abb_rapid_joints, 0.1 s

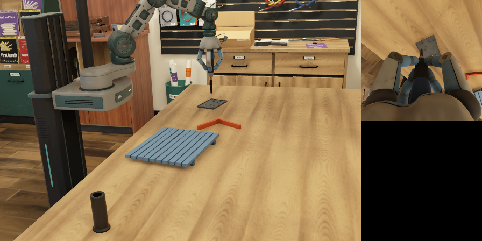R joints -66 28 34 84 0 62 123, 477 426 940, 0 0 -100, 8 -100 0, 25, tips 0 -23 155, 21 0 156, 0 21 156, -23 0 156. Torso joints 593. Base. Camera 994 -1666 1400, -30 90 -32, 95 30 -5
MoveAbsJ [-66.1,28.1,33.5,84.4,-0.2,62.1,123.3], vmax, fine, tool0;
g_MoveTo 25.0;
Set_thumb [0.0,-22.7,155.4];
Set_index [21.1,0.0,155.8];
Set_middle [0.0,21.3,155.8];
Set_ring [-22.7,0.0,155.9];
Set_torso [593.0];
Set_base [0.0,0.0,0.0];

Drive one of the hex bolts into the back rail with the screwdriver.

MoveAbsJ [-66.9,28.7,34.4,84.2,-0.2,61.4,129.4], vmax, fine, tool0;
g_MoveTo 10.4;
Set_thumb [0.0,-1.6,144.4];
Set_index [-10.9,-4.0,134.8];
Set_middle [-3.0,-7.7,137.8];
Set_ring [13.3,-4.0,130.9];
Set_base [-0.1,0.0,0.0];
